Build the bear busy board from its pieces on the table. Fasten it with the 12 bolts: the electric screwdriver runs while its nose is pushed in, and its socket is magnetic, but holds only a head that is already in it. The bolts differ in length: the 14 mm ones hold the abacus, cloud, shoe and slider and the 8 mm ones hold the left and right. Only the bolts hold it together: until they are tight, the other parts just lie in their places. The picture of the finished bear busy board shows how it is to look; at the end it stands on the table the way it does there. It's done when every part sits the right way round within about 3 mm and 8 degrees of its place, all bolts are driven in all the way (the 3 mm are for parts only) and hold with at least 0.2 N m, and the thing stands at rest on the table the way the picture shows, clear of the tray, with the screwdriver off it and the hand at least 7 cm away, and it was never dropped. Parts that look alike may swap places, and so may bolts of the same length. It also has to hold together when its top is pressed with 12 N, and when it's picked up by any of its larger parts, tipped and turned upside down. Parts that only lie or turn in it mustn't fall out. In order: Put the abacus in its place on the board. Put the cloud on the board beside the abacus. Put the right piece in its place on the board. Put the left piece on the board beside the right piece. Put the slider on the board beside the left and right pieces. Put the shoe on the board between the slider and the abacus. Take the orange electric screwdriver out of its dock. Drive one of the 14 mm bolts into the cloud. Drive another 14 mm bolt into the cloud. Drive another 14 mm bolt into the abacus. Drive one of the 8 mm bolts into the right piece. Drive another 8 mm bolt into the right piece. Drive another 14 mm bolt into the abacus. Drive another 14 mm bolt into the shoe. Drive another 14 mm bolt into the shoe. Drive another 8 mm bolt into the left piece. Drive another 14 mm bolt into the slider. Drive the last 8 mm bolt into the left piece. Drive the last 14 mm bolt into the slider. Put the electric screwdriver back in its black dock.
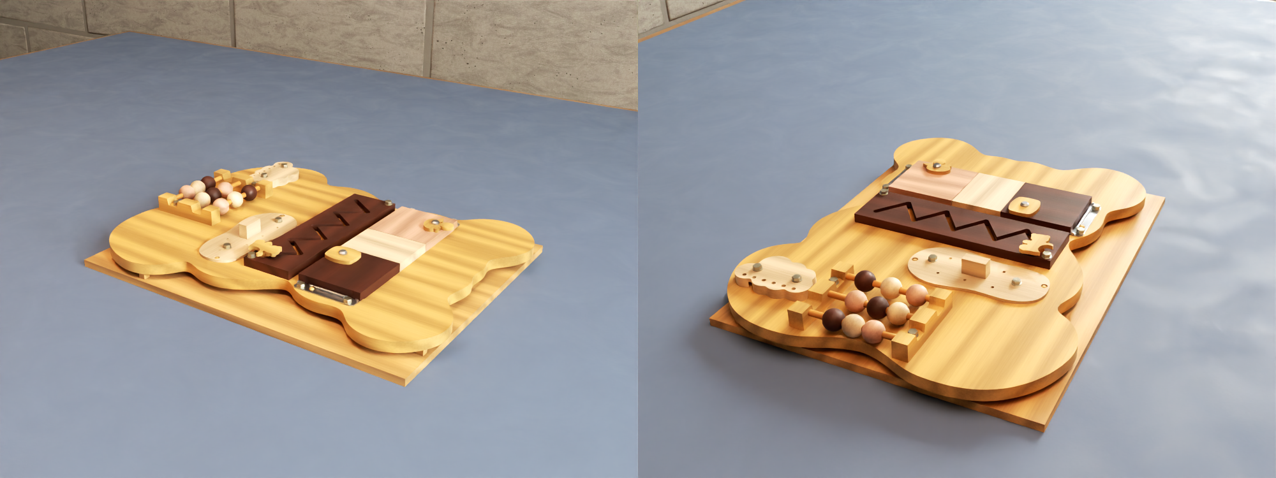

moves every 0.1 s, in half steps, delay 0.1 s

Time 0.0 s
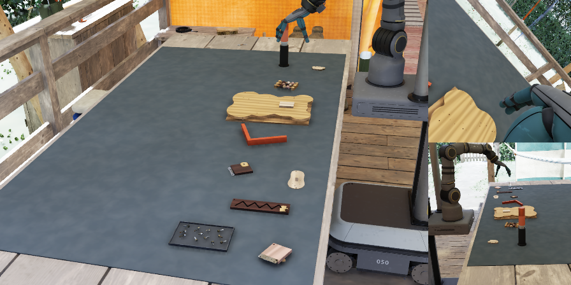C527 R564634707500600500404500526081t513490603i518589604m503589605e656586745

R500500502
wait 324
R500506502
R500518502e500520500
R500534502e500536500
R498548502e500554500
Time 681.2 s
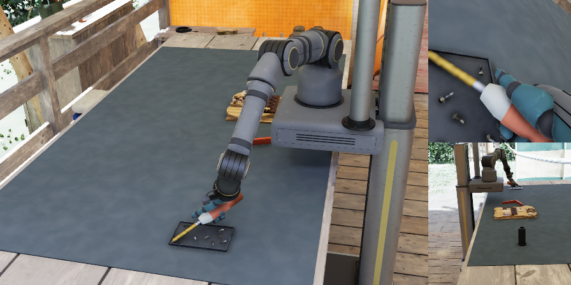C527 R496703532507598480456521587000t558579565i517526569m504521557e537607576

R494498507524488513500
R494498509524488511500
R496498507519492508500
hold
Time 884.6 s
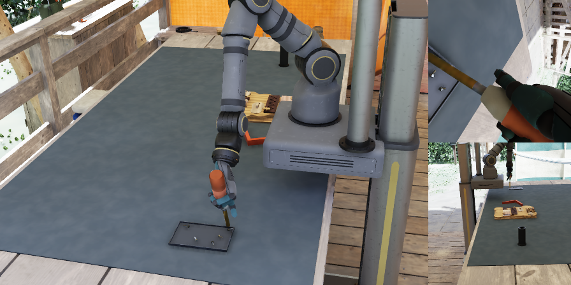C527 R489678515429565473557530423000t557579566i517526567m504521556e521571586

R477518483535528487500
R476520487535528487500
R475520491534530487500
R473522494532530484500
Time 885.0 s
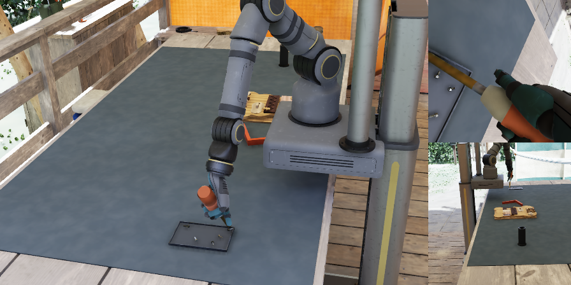C527 R485682512432574500547542422000t557579566i517526567m504521556e528572571

R472522498530530484500
R471526502530530482500
R472526504529530480500
R474528507525530477500
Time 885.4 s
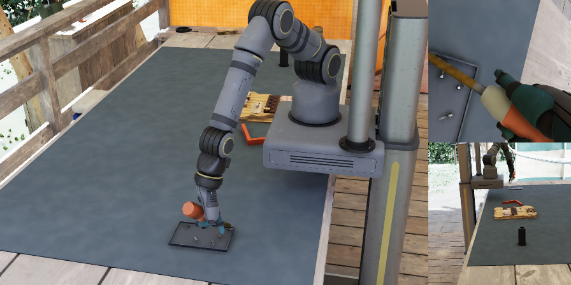C527 R481687512443578527537553424000t557579566i517526567m504521556e530579559

R474530509524528474500
R478532509521526470500
R481532510517522469500
R488522508509514477500
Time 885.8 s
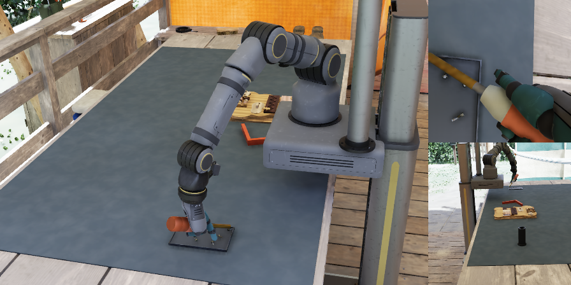C527 R477693514462579548533560427000t557579566i517526567m504521556e525591554

hold
hold
hold
hold
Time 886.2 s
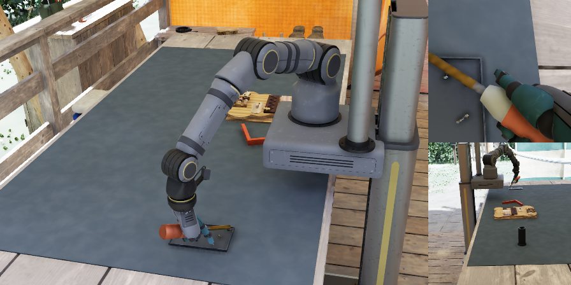C527 R476696515473580553534560428000t557579566i517526567m504521556e522599554

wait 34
R499500504
R494508509
R489518514500500498500
R489520514
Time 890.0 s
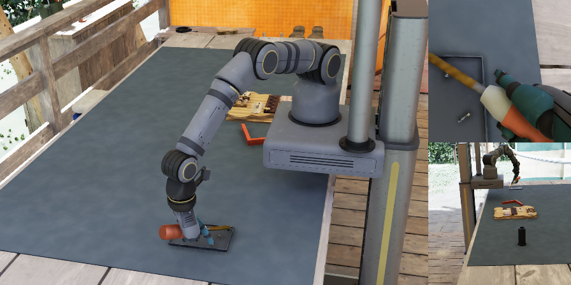C527 R475697516473580553534560428000t557579566i517526567m504521556e521599554

R491518512
R496512507
R499508504
hold
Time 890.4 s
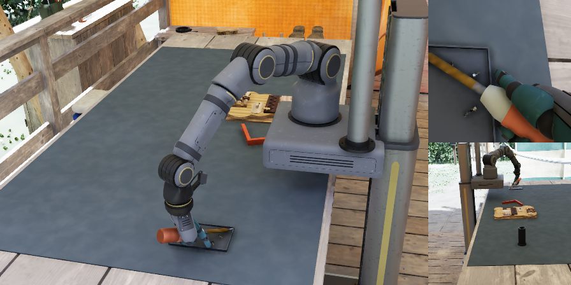C527 R473701518474580554535560428000t557579566i517526567m504521556e520602555

hold
hold
hold
hold
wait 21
